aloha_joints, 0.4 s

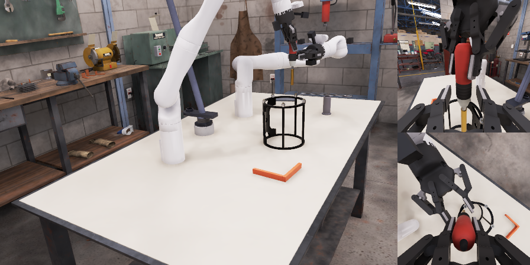R joints 30 29 -46 59 29 86 148, 412 107 414, 22 17 -96, 60 -80 0, 31. L joints -48 91 -103 97 7 62 75, 422 133 364, -35 -94 0, -94 35 0, 47. Camera 917 -1345 588, -54 77 -34, 83 55 -8
[-0.841, 1.589, -1.805, 1.701, 0.119, 1.082, 1.303, 0.55, 0.529, 0.510, -0.805, 1.021, 0.515, 1.500, 2.590, 0.36]

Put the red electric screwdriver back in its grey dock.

[-0.825, 1.586, -1.799, 1.733, 0.121, 1.030, 1.303, 0.55, 0.529, 0.510, -0.805, 1.019, 0.514, 1.502, 2.591, 0.02]
